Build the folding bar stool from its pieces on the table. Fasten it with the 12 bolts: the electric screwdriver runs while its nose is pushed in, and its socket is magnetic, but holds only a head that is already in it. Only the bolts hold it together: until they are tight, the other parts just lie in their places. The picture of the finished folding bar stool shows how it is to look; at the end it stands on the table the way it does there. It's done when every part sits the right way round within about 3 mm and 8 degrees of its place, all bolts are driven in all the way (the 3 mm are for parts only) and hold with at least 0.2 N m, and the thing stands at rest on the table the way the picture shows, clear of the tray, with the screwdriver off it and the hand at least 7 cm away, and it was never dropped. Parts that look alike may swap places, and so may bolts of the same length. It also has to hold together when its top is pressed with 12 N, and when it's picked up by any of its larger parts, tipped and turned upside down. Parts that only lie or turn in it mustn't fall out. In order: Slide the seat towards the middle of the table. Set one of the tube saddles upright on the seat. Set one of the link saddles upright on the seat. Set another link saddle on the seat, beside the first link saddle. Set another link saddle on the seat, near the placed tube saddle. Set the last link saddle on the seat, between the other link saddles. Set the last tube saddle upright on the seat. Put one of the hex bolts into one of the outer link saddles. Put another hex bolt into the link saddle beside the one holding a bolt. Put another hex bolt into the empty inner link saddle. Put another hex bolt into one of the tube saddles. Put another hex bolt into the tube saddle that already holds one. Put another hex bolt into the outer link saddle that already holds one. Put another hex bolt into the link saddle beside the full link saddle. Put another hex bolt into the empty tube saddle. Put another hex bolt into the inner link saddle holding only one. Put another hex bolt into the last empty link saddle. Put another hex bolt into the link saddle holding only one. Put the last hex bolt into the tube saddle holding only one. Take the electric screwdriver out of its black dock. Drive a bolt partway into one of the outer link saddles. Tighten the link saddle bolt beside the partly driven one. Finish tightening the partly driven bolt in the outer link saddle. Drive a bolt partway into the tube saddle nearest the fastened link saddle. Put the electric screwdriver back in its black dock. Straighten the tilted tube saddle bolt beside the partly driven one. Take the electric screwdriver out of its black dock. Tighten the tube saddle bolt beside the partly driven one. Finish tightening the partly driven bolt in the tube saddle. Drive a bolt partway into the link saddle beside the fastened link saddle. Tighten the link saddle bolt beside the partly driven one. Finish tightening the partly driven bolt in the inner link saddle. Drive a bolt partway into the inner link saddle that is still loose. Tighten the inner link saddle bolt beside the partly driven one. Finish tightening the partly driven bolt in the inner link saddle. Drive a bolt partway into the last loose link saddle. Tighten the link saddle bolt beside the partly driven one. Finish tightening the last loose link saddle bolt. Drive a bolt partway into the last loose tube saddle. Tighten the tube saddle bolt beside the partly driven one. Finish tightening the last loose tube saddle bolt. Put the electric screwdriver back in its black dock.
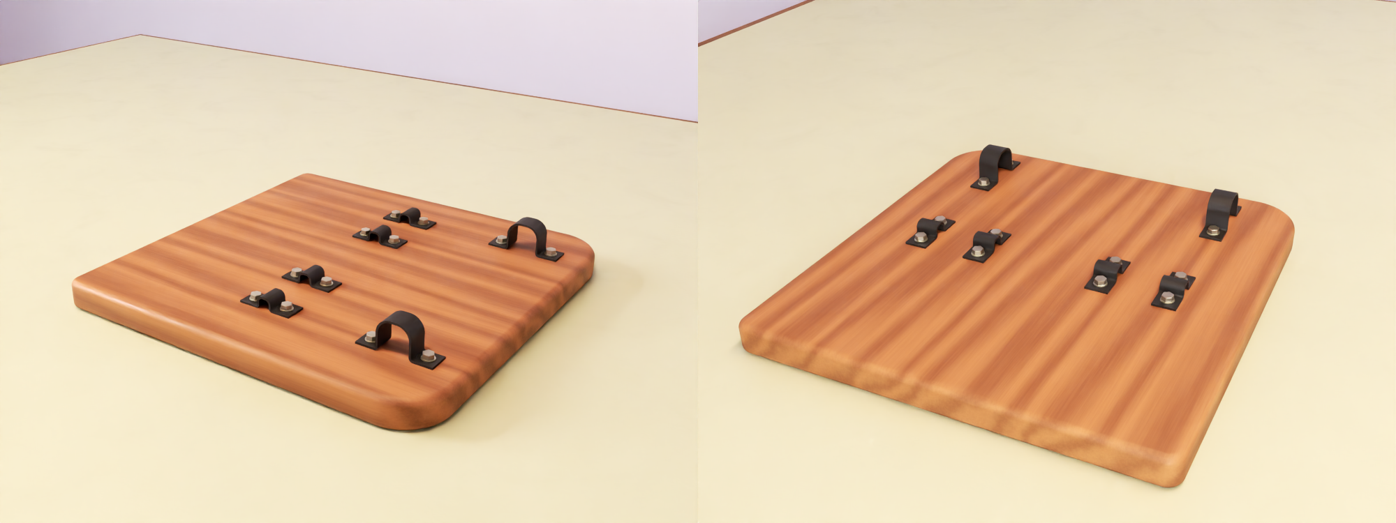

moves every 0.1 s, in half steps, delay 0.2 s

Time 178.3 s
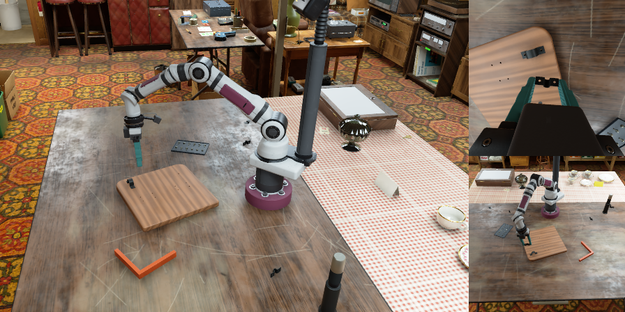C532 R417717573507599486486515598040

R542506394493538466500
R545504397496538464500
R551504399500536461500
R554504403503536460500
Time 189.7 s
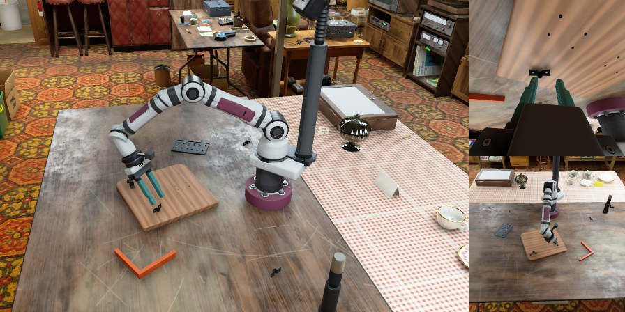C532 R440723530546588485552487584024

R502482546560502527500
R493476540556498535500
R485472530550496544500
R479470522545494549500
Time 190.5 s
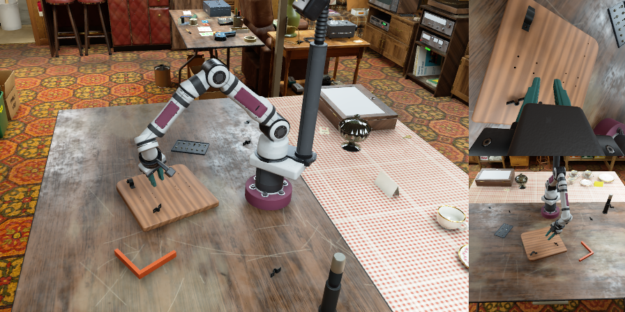C532 R437714544495587549568467565023

R499500449497476542500
R512516437491474533500
R526530436485474521500
R537542443483476513500
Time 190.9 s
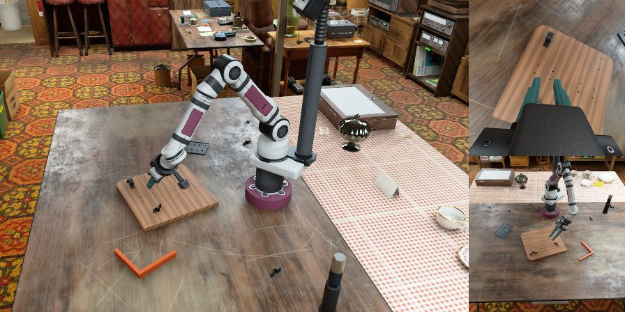C532 R434712535459578548564487575023

R531548462487482505500
R514550485492490498500
R502536498
hold
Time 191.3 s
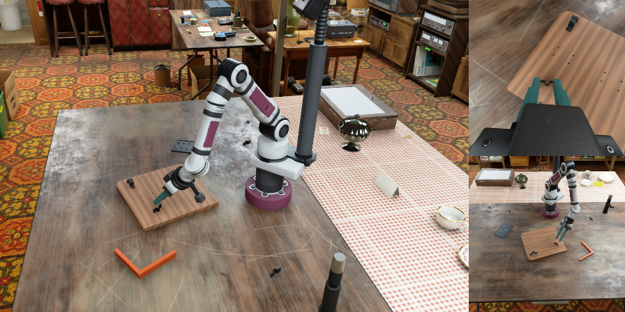C532 R440721524446577533552500585023

hold
R500500500
hold
hold
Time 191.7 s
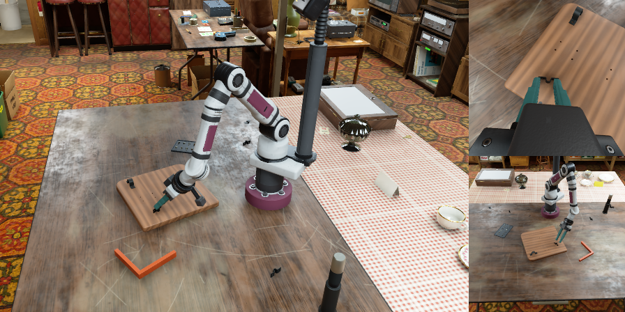C532 R440724524447578532552500586023

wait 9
R500506502
R497516503
R497522505500498502500
R496524507
R497522505
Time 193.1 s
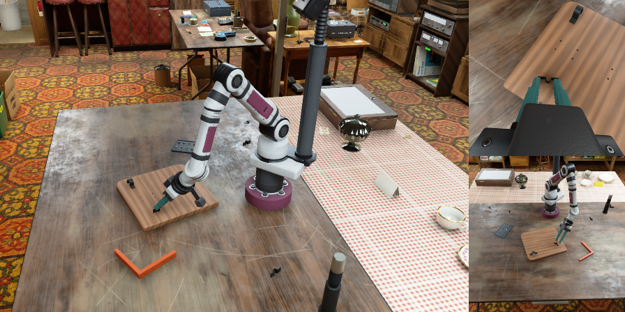C532 R440726525447578532552500586023

R495518503
R498510502
hold
hold
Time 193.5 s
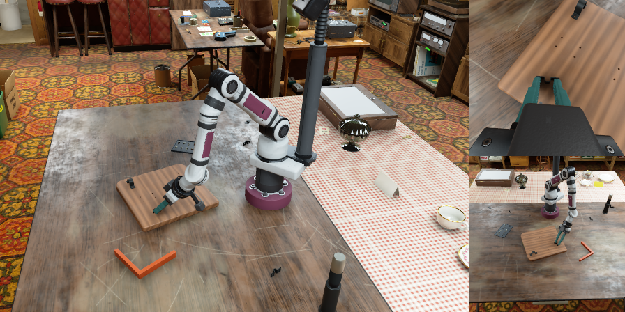C532 R439730526446578532551500586023

hold
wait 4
R502500500
hold
hold
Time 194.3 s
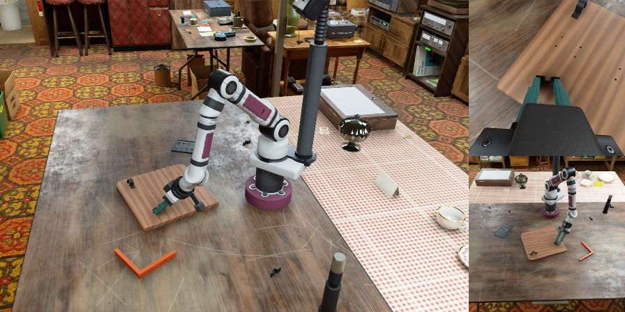C532 R439731526446578532551501586023

hold
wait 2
R500500500500500500483
hold
hold
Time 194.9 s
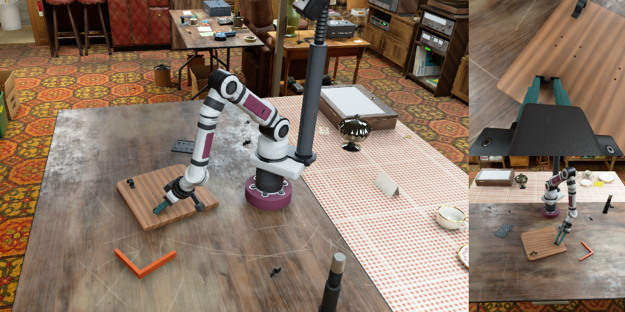C532 R439731526446578532551501586023

hold
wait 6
R500496500
R502484500
R502476498
